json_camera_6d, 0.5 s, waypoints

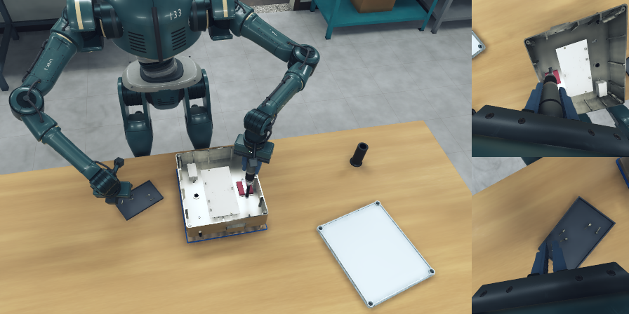R -395 133 1370, -3 30 95, 100 3 3, 9. L 48 35 1263, -6 63 78, -95 -27 15, 30. Base. Camera 1978, 4 -62 -79
{"right": {"position": [-0.395, 0.133, 1.370], "rotation": [0.023, -0.954, 0.297, 0.999, 0.033, 0.026], "gripper": 0.009}, "left": {"position": [0.048, 0.035, 1.263], "rotation": [-0.310, 0.727, -0.613, -0.949, -0.275, 0.155], "gripper": 0.030}, "base": [0.000, 0.000, 0.000]}

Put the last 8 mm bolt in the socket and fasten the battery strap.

{"right": {"position": [-0.395, 0.133, 1.370], "rotation": [0.024, -0.954, 0.298, 0.999, 0.033, 0.027], "gripper": 0.010}, "left": {"position": [0.048, 0.040, 1.269], "rotation": [-0.311, 0.732, -0.607, -0.950, -0.267, 0.164], "gripper": 0.000}, "base": [0.000, 0.000, 0.000]}
